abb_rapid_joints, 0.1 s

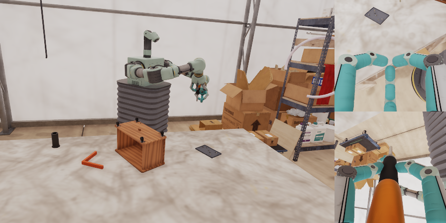R joints 94 33 -77 85 -87 98 34, 508 -56 370, -19 60 -78, -95 7 29, 22, tips 0 -21 144, 16 9 143, -14 9 143. L joints 60 64 -68 120 -95 48 -104, 465 149 236, 27 -76 -59, -77 -54 34, 10, tips 0 13 132, 11 -7 133, -11 -7 133. Torso joints 394. Base. Camera 1089 -1524 705, -46 83 -31, 86 50 6
T_ROB_R: MoveAbsJ [93.5,33.4,-77.3,85.4,-86.6,97.6,34.2], vmax, fine, tool0;
T_ROB_R: g_MoveTo 21.7;
T_ROB_R: Set_thumb [0.0,-20.9,143.8];
T_ROB_R: Set_index [16.3,8.9,143.5];
T_ROB_R: Set_middle [-14.4,9.0,143.4];
T_ROB_L: MoveAbsJ [60.0,64.1,-67.9,120.1,-95.1,47.5,-103.7], vmax, fine, tool0;
T_ROB_L: g_MoveTo 9.8;
T_ROB_L: Set_thumb [0.0,12.9,132.3];
T_ROB_L: Set_index [11.3,-6.6,133.0];
T_ROB_L: Set_middle [-10.9,-6.5,132.6];
Set_torso [394.3];
Set_base [0.0,0.0,0.0];

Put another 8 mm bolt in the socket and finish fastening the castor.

T_ROB_R: MoveAbsJ [97.9,40.3,-81.6,86.6,-89.7,104.2,35.0], vmax, fine, tool0;
T_ROB_R: g_MoveTo 7.0;
T_ROB_R: Set_thumb [0.0,5.0,128.7];
T_ROB_R: Set_index [-14.6,-10.1,117.5];
T_ROB_R: Set_middle [16.4,-8.1,117.5];
T_ROB_L: MoveAbsJ [60.0,64.1,-67.9,120.0,-95.0,47.6,-103.8], vmax, fine, tool0;
T_ROB_L: g_MoveTo 10.0;
T_ROB_L: Set_thumb [0.0,13.0,132.2];
T_ROB_L: Set_index [11.5,-6.6,132.2];
T_ROB_L: Set_middle [-11.1,-6.7,132.3];
